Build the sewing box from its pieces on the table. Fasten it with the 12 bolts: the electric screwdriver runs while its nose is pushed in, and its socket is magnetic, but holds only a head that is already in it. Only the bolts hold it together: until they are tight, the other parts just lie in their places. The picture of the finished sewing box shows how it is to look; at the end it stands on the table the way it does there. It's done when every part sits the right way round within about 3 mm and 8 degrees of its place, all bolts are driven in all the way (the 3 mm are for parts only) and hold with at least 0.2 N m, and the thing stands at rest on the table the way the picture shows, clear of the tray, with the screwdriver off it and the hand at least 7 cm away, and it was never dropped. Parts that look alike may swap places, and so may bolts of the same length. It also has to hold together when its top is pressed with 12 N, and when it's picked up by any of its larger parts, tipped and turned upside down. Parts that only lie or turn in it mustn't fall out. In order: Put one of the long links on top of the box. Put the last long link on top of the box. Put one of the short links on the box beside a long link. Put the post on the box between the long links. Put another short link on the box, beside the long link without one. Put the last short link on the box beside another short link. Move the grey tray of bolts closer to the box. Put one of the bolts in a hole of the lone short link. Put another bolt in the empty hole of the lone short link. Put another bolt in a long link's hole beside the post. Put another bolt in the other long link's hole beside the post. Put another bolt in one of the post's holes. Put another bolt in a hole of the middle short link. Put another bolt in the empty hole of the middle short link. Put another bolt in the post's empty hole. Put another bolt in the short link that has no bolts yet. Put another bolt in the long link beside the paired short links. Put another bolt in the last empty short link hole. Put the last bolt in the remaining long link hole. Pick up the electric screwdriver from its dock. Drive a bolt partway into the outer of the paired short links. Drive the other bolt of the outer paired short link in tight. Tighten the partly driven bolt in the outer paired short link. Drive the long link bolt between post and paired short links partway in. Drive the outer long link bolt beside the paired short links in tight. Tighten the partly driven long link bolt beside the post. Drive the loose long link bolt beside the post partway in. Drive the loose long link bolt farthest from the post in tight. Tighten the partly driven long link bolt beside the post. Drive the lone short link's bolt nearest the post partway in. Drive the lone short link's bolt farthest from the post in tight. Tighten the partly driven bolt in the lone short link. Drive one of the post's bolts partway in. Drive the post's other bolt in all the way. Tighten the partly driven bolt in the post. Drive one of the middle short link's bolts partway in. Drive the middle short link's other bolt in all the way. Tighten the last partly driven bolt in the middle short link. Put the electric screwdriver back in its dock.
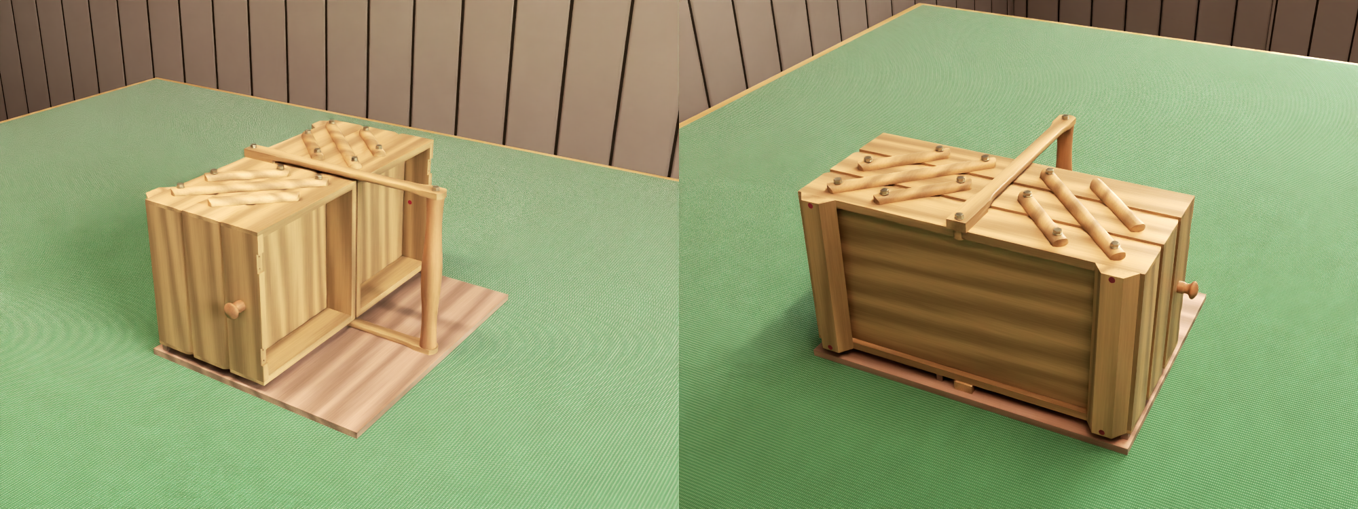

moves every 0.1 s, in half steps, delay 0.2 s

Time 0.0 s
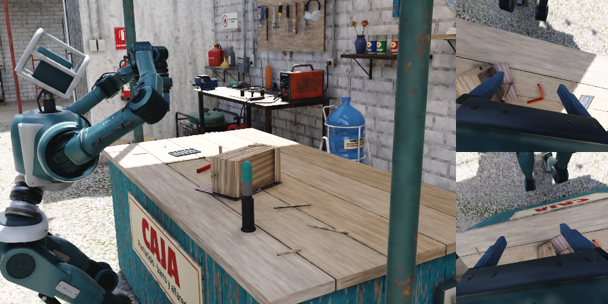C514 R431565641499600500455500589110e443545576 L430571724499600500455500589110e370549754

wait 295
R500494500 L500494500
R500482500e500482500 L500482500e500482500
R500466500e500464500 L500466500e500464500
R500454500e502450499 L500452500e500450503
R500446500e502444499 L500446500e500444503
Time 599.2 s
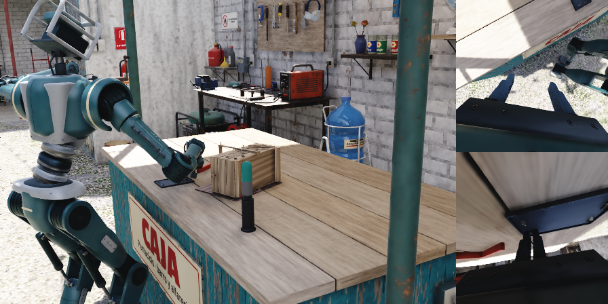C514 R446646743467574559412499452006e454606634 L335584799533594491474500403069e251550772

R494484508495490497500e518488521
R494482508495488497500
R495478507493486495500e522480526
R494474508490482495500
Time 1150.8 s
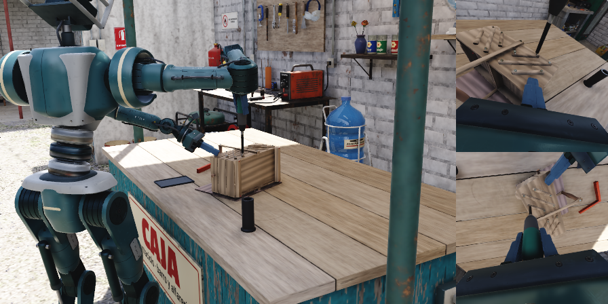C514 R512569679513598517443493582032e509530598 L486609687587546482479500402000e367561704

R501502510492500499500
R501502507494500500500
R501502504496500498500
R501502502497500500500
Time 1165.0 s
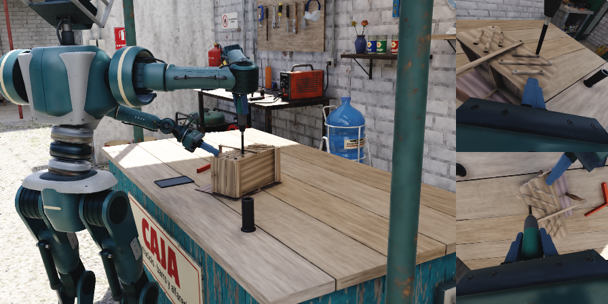C514 R512570681513599510443499582032e510531603 L486609687587546482479500402000e367560703

R500472500
R500464500
R498472504
R498486523
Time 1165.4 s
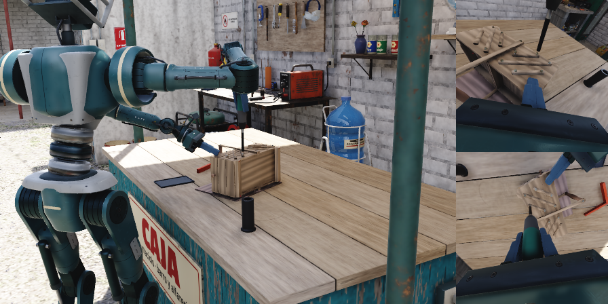C514 R512566681513599510443499582032e510530604 L486609687587546482479500402000e367560703

R500496545e500498545
R500500561
R501500565
R499502551
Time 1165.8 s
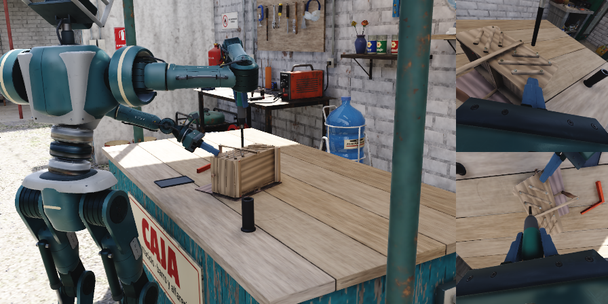C514 R512564689513599510443499582032e510530613 L486609687587546482479500402000e367560703

R501500534
R500500516
hold
hold
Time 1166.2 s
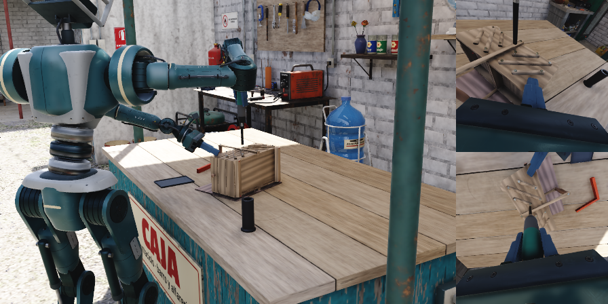C514 R512565697513599510443499582032e509531620 L486609687587546482479500402000e367560703

hold
hold
hold
hold
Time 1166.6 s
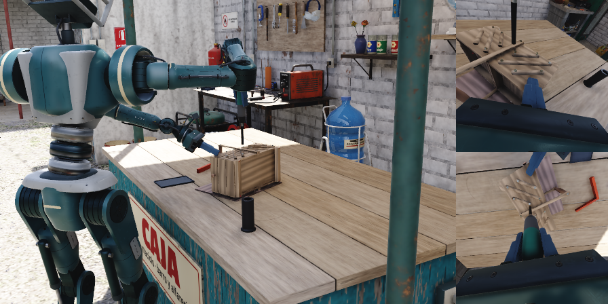C514 R512565697513599510443499582032e509531620 L486609687587546482479500402000e367560703

hold
hold
hold
hold
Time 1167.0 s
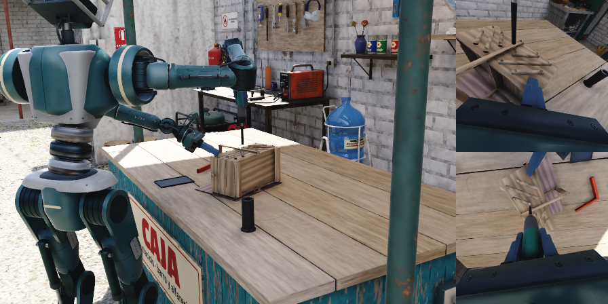C514 R512565697513599510443499582032e509531620 L486609687587546482479500402000e367560703

hold
hold
hold
hold
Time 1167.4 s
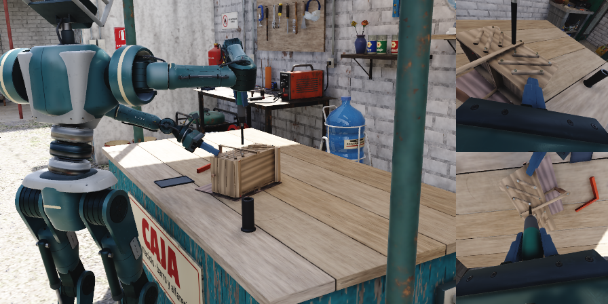C514 R512565697513599510443499582032e509531620 L486609687587546482479500402000e367560703

hold
hold
hold
hold
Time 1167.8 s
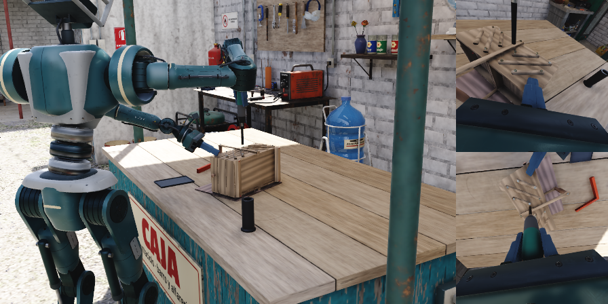C514 R512565697513599510443499582032e509531620 L486609687587546482479500402000e367560703

hold
hold
hold
hold
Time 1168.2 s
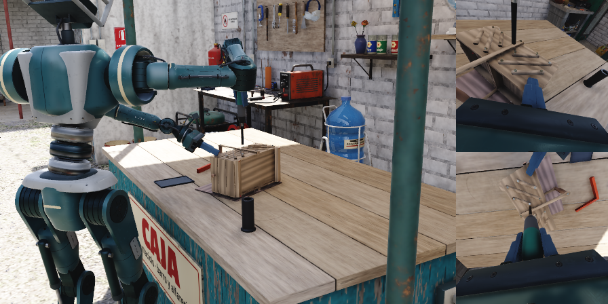C514 R512565697513599510443499582032e509531620 L486609687587546482479500402000e367560703

hold
hold
hold
hold
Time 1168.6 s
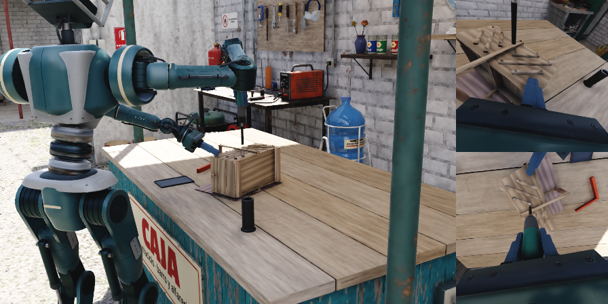C514 R512565697513599510443499582032e509531620 L486609687587546482479500402000e367560703

hold
hold
hold
hold
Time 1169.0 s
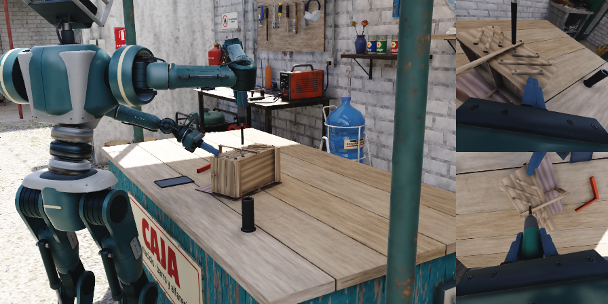C514 R512565697513599510443499582032e509531620 L486609687587546482479500402000e367560703

hold
hold
hold
hold
